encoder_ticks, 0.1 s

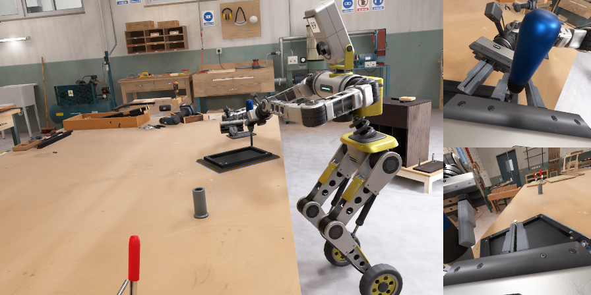R joints 56 45 -64 76 -28 58 -91, 523 -99 109, 9 99 -12, 100 -9 0, 2. L joints 81 24 -87 104 -105 31 8, 435 -134 142, 20 -85 -49, -97 -23 0, 34. Torso joints 288. Base. Camera 937 1622 521, -19 -95 -26, -97 22 -8
2688,2556,1323,2916,1725,2703,1014,2,2973,2316,1056,3236,858,2400,2136,34,288,0,0,2048

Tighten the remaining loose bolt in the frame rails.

2688,2554,1323,2912,1725,2705,1013,4,2977,2312,1048,3231,862,2420,2136,24,288,0,0,2048
